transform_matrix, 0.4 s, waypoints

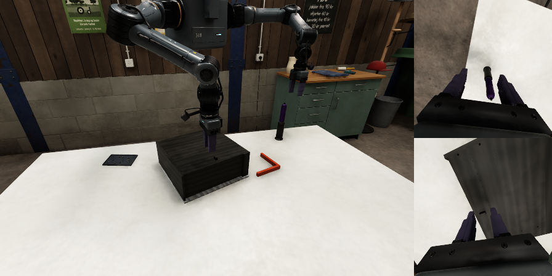R 446 -320 190, 1 0 -100, -93 36 -1, 34. L 413 370 268, 0 -1 -100, 91 -42 0, 68. Base. Camera 958 -766 581, -68 57 -46, 65 76 -2
right matrix: -0.355 -0.935 0.007 0.446 -0.935 0.355 -0.001 -0.320 -0.001 -0.007 -1.000 0.190; gripper: 0.034
left matrix: 0.424 0.906 0.001 0.413 0.906 -0.424 -0.006 0.370 -0.005 0.003 -1.000 0.268; gripper: 0.068
base: 0.000 0.000 0.000

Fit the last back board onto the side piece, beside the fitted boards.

right matrix: -0.196 -0.980 0.014 0.458 -0.981 0.196 -0.004 -0.301 0.001 -0.014 -1.000 0.150
